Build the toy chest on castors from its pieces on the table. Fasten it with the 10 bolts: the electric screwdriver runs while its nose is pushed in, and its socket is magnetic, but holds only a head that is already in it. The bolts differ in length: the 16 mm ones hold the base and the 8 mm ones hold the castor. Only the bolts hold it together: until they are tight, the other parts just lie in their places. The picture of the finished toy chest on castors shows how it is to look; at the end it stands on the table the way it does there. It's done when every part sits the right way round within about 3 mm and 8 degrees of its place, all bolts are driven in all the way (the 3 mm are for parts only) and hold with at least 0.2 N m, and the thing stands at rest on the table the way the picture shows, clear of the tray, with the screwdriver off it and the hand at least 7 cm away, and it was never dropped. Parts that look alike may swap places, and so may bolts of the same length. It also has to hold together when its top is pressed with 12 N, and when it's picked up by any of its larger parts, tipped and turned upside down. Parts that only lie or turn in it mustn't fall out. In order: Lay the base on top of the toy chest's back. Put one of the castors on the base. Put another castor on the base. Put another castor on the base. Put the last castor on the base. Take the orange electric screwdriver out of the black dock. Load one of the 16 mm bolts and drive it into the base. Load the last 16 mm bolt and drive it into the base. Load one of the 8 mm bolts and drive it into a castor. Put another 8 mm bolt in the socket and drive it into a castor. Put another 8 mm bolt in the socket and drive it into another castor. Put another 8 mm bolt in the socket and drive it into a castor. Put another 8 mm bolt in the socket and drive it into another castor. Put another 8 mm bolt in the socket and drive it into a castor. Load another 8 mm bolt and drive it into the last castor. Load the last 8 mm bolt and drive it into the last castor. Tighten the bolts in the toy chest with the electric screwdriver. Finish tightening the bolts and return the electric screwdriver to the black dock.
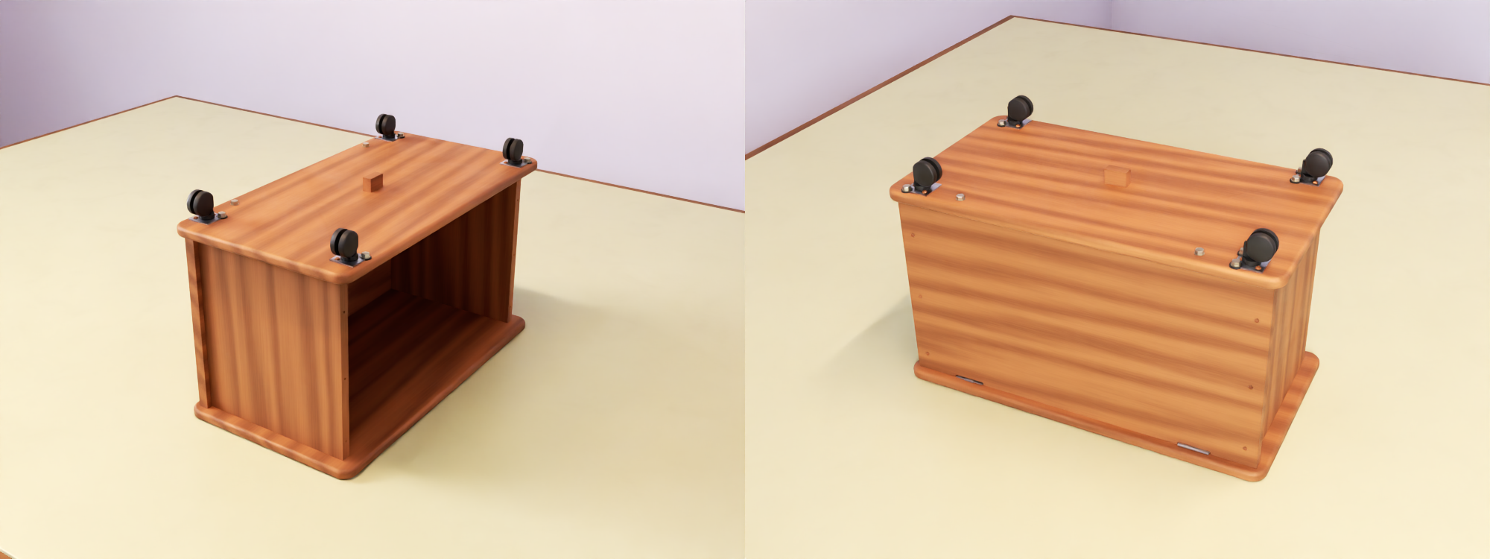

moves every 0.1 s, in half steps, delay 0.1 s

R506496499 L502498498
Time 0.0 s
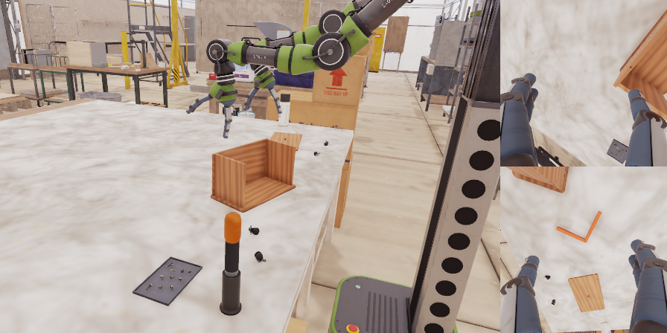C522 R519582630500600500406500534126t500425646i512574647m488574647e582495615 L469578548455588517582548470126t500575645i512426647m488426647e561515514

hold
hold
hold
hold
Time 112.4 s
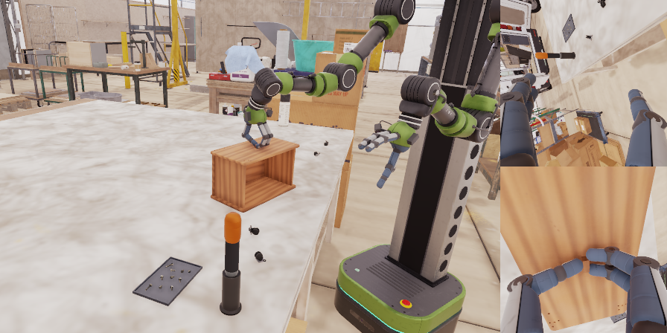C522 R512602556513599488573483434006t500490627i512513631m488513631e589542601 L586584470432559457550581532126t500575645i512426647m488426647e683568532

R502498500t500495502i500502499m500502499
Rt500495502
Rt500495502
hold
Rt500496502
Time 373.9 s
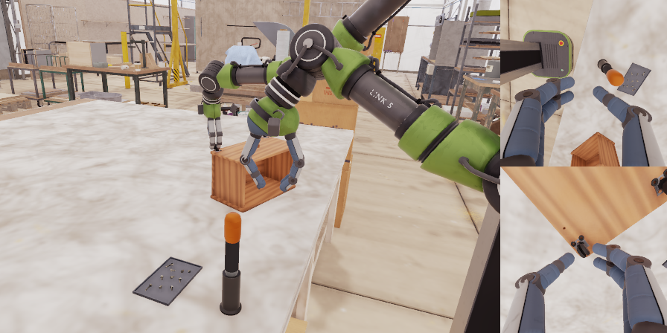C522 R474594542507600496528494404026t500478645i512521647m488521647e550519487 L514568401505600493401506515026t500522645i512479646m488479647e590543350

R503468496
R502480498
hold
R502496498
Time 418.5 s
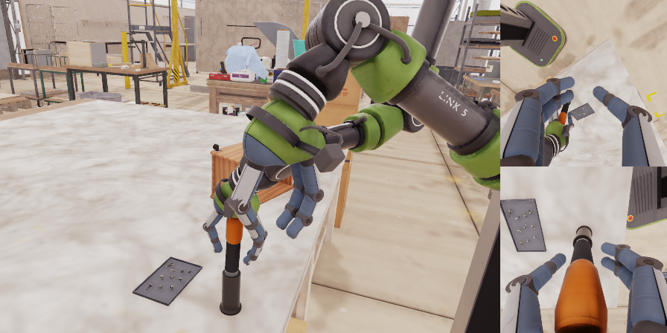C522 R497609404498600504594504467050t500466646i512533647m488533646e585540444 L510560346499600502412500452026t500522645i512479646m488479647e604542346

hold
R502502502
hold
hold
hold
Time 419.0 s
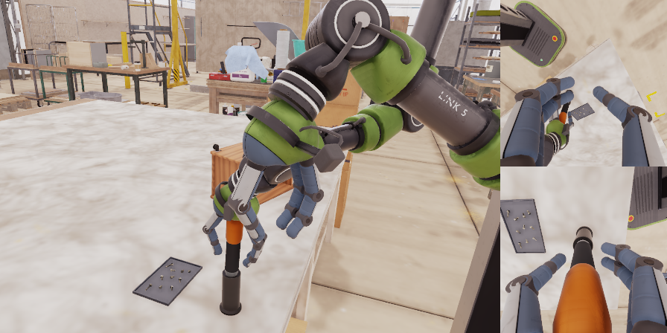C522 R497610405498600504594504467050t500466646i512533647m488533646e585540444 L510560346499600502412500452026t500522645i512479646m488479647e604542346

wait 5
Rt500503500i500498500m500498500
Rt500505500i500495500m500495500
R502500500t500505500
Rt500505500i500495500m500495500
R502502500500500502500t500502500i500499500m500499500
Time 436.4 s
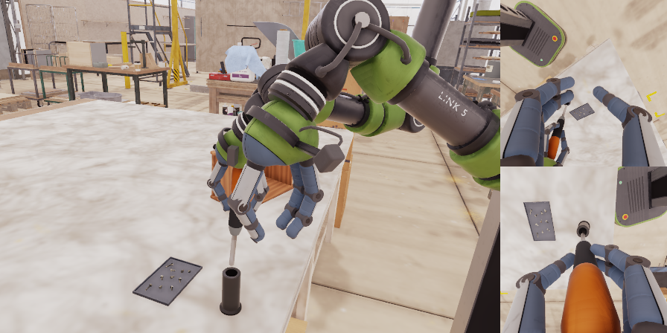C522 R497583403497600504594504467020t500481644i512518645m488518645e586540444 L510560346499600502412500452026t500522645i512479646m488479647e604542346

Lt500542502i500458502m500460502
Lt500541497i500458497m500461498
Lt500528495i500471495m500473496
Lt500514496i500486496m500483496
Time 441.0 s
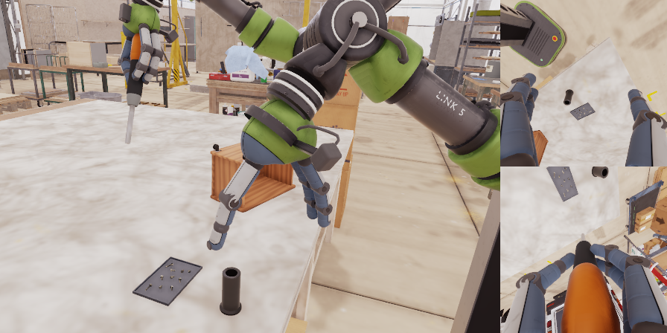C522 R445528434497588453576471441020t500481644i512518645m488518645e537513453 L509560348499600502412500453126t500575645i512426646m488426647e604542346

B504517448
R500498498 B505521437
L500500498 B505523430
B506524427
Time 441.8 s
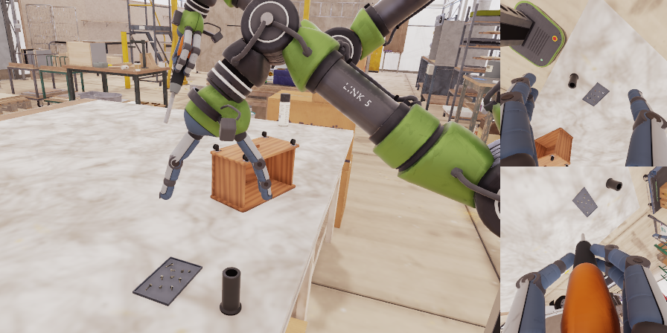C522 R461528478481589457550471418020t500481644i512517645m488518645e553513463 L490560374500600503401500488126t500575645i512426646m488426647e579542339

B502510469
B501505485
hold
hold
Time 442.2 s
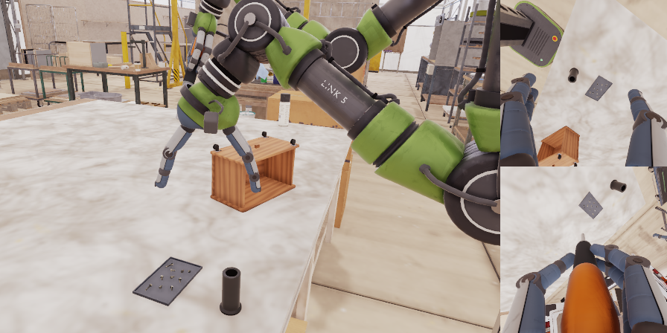C522 R466528486478589459543471415020t500481644i512517645m488518645e558513464 L486560381500600502400500495126t500575645i512426646m488426647e571542339

hold
hold
hold
hold
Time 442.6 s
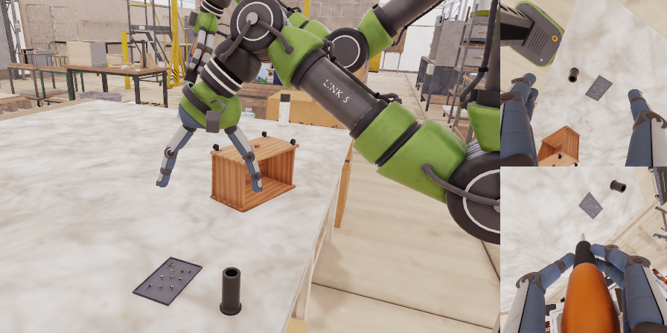C522 R466528486478588459543471415020t500481644i512517645m488518645e557513464 L487560381500600503400500495126t500575645i512426646m488426647e571542339

hold
hold
hold
hold
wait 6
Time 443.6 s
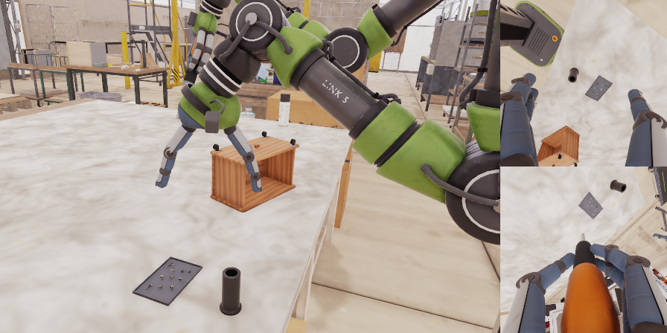C522 R466528486478589459543471415020t500481644i512517645m488518645e557513464 L487560381500600503400500495126t500575645i512426646m488426647e571542339

hold
L502500500500498500500t500499500i500501500
L500502502500492500500t500495502i500504501m500503501
L497508506500480500500t500491503i500507502m500507502
L489518512502460498500t500484505i500512504m500513504
L482526519502440498500t500484504i500513504m500513504
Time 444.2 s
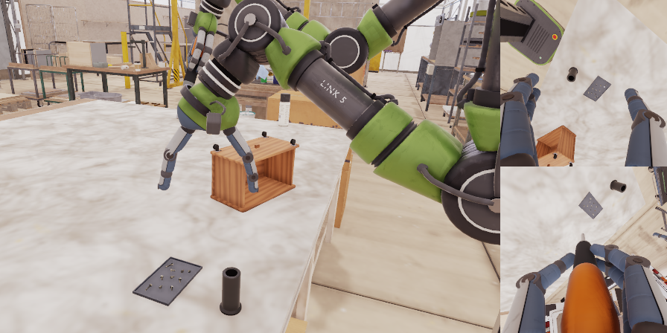C522 R466528486478589459543471415020t500481644i512517645m488518645e557513464 L486561381500600503401500488120t500568648i512431648m488431648e570542339

L472532527502422498500t500482503i500514503m500514503
L468536530502412500500t500489501i500509501m500509501
L463538534506406503500t500492500i500507500m500507500
L463540534511406506500t500496498
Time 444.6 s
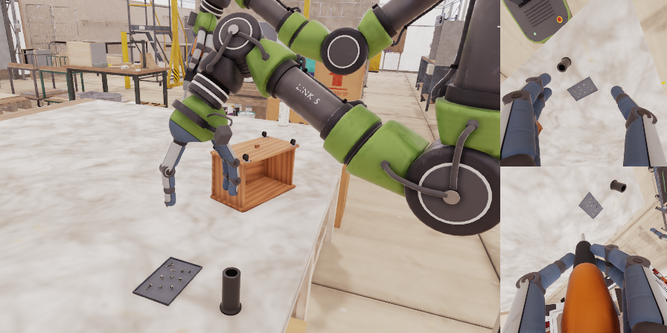C522 R466528486478589459543471415020t500481644i512517645m488518645e557513464 L481567386499600504416502446086t500549651i512446651m488446652e563543344

L461540535520408514500t500495498i500504499m500504499
L460542537526412521500i500503499
L463544536534414525500t500494498i500506498m500506498
L465546534540416524500t500495498i500506498m500506498
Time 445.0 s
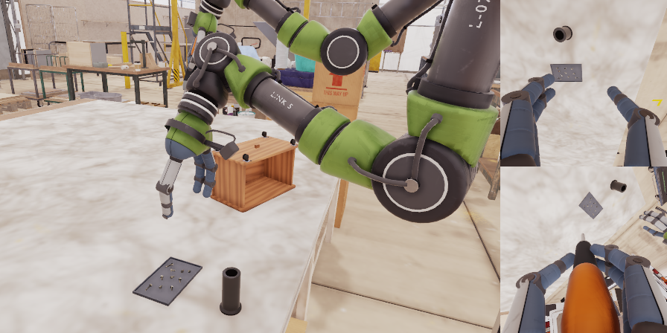C522 R466528486478589459543471415020t500481644i512517645m488518645e557513464 L474574393487598512455505411075t500544649i512451650m488451651e556542350

L468544530545418521500t500492497i500508498m500509498
L470540529546418515500t500488496i500513497m500513497
L474536528547416509500t500485495i500515496m500515496
L477532526546416503500i500512497
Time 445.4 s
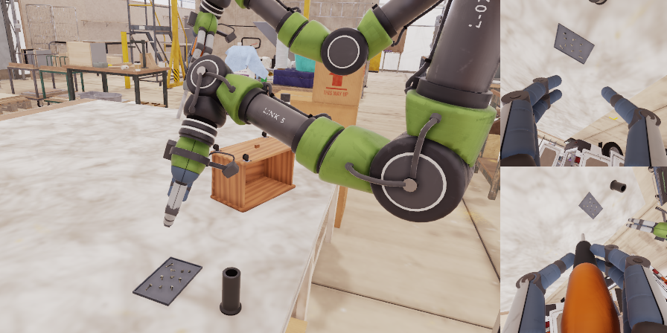C522 R466528486478589459543471415020t500481644i512517645m488518645e557513464 L468582399467591525501527404051t500532645i512464647m488464647e555542350

L479532524545416499500t500493497i500507498m500507498
L479530524544414494500t500498497i500503498
L477528524541414490500t500499497i500502498m500502498
L475526526538412483500t500501498i500500498
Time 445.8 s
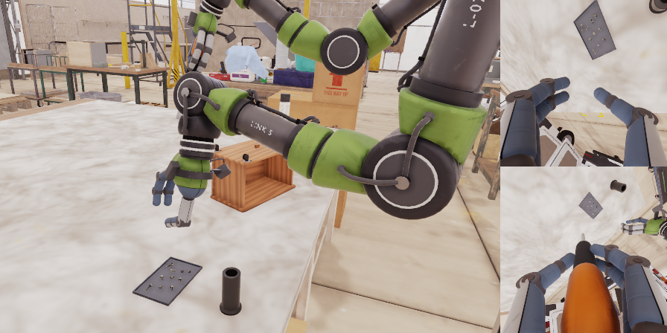C522 R466528486478589459543471415020t500481644i512517645m488518645e557513464 L464588403454584528545550426033t500523641i512473644m488473645e553542351

L474526528533412478500t500499498i500501498m500501498
L474526530528412473500t500501498i500500498m500500498
L472528529519414467500t500499498i500501498m500501498
L468528530514414462500t500501498i500499498m500500498
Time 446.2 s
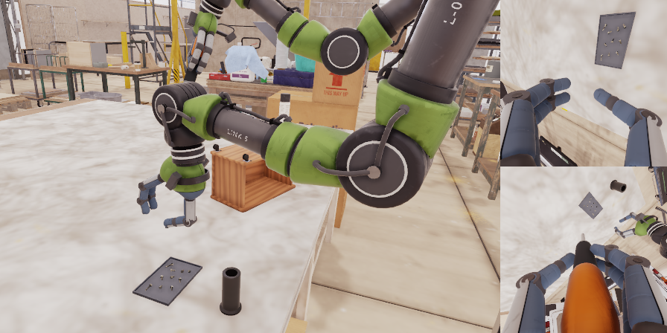C522 R466528486478589459543471415020t500481644i512517645m488518645e557513464 L459593408453586519580551469031t500523638i512474641m488474642e545541355

L466530530504416458500t500499498i500501498m500501498
L466528530497418455500t500497497i500502497m500502497
L468528530491424453500t500497497m500502497
L470524527488432455500t500487484i500513486m500513485
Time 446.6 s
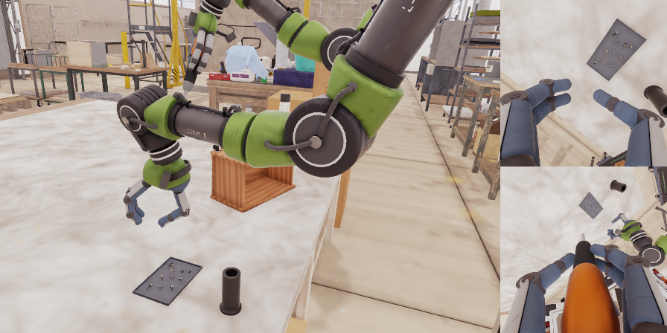C522 R466528486478589459543471415020t500481644i512517645m488518645e557513464 L453599413471596501595529515027t500521635i512476638m488476639e530535364

L480516521489450463500t500489486
L489510512490466476500t500500498i500504496m500504496
L499504504496482487500t500510506i500494503m500494503
L502500500t500510506
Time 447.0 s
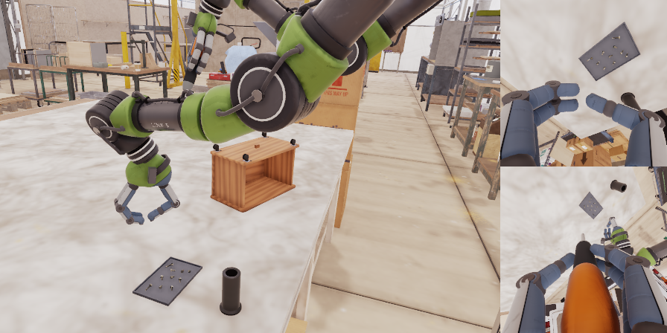C522 R466529486478589459543471415020t500481644i512517645m488518645e558513464 L450602417492599488591512541010t500513626i512486628m488486628e512523374

L504496499500498498500i500496501
Lm500498500
hold
hold
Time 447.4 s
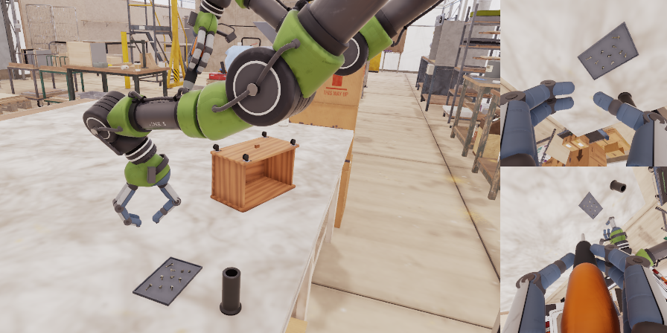C522 R466528486478589459543471415020t500481644i512517645m488518645e558513464 L450602417494599488590510543023t500521630i512480631m488480631e510521374

hold
R504502499 L502504498e495502503
R504512499 L502516498e495512503
R504530499e498530502 L504530499e495528503
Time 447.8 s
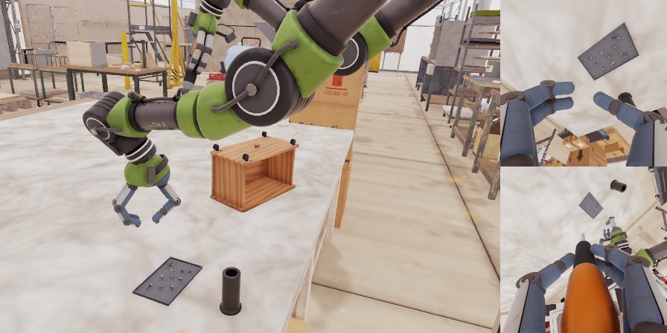C522 R466529486478589459543471415020t500481644i512517645m488518645e558513464 L450603417494599488590511542023t500521630i512480631m488480631e510522375

R502544500e496544501 L502544498e495542503
R502558500e498556502 L502558498e495556503
R502568500e496568501 L502570498e495568503
R504576499e496578501 L502578498e495578503
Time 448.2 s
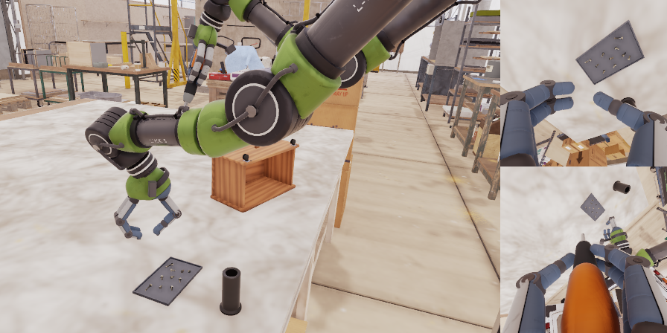C522 R466537486478589459543471415020t500481644i512517645m488518645e558520464 L450611417494599488590511542023t500521630i512480631m488480631e510528375

R504580499e493586503 L502582498e495588503
R504582499e491592504 L502584500e495598503
R502580498e489596506 L502582500e493604503
R502574500e484598507 L500578502e493608505
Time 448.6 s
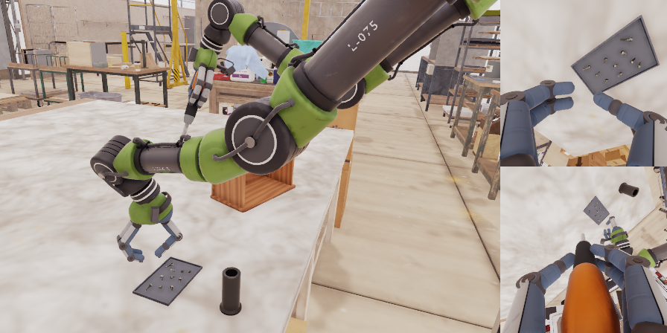C522 R466552486478588459544472415020t500481644i512517645m488518645e559532464 L450625417492599489590512543023t500521630i512480631m488480631e510539374

R502566500e482594509 L498568502e493608503
R502554500e480588508 L498556502e493604503
R502540500e478576510 L498542502e493594503
R502522498e478560510 L500526502e493578503
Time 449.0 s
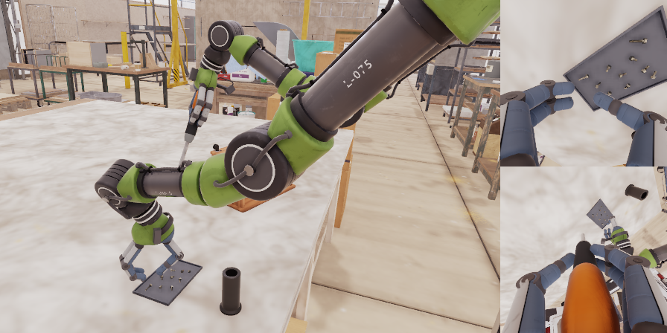C522 R466564486478588459543472415020t500481644i512517645m488518645e560543463 L450637417492599489589512543023t500521630i512480631m488480631e510549374

Re480540508 L498512502e493556505
hold
L500498500
hold
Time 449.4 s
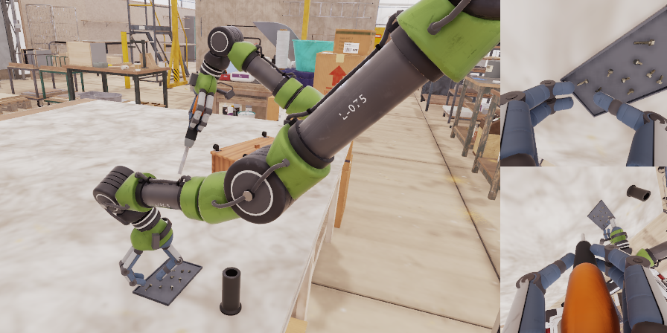C522 R466566486478589459543471415020t500481644i512517645m488518645e558550464 L450640417494599488590511542023t500521630i512480631m488480631e510558374

hold
R504498501
hold
hold
hold
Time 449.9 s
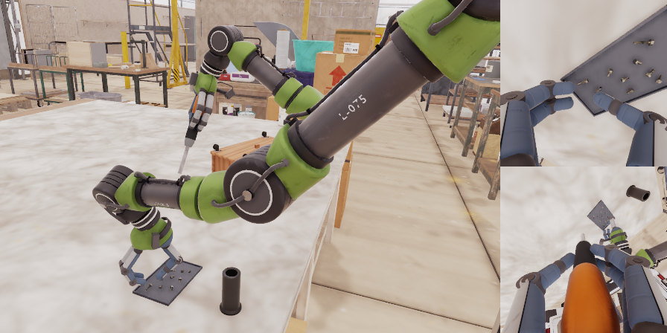C522 R466566486478589459543471415020t500481644i512517645m488518645e558550464 L450639417494599488590511542023t500521630i512480631m488480631e510558375

hold
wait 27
L502500498t500495500i500505500m500505500
L500506498500498502500
L498510498t500495500i500505500m500505500
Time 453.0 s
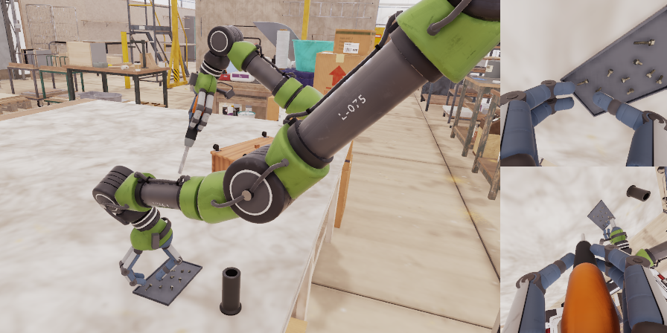C522 R466566486478589459543471415020t500481644i512517645m488518645e558550464 L450640417494599488590511542019t500519630i512482631m488482631e510558375

L498512498500496502500t500499500i500501500m500501500
L499512496500496500500t500497498i500502499m500502499
L499512496t500495497i500504498m500503498
L501510496t500494497m500504498
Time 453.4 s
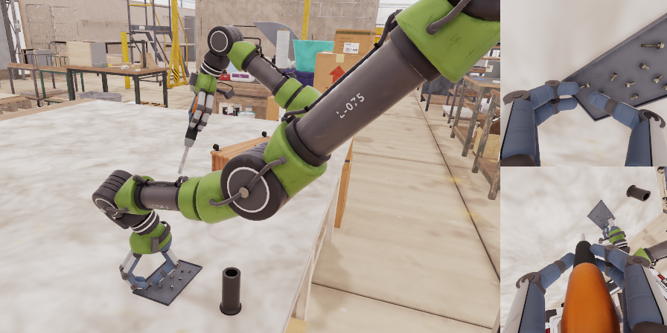C522 R466566486478589459543471415020t500481644i512517645m488518645e558550464 L449642417494599487589511544012t500515629i512486630m488485630e509557375

L501508496i500503499m500503499
L502508498i500502500m500503500
L502506498t500499500i500502500e493498503
L504508499t500504503i500498502m500499502
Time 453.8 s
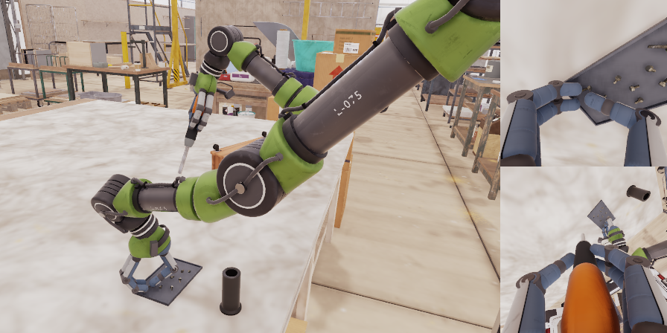C522 R466566486478589459543471415020t500481644i512517645m488518645e558550464 L448644416494599487589511545003t500510626i512489629m488489629e507556376

L504508499t500504503
L504504499m500498501
L504498499
Lt500503503
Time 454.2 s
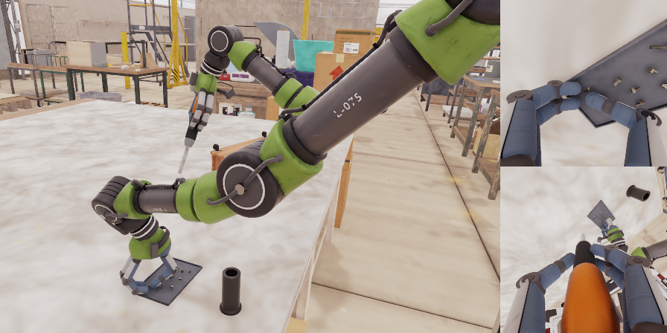C522 R466566486478589459543471415020t500481644i512517645m488518645e557551464 L449645416494599488589511545006t500511627i512488630m488488630e507556376

R502498500 Lt500504503
Lt500504503
Lt500504503
hold
L504500499t500505503
Lt500501501i500501500
Lt500498499i500502499m500502499
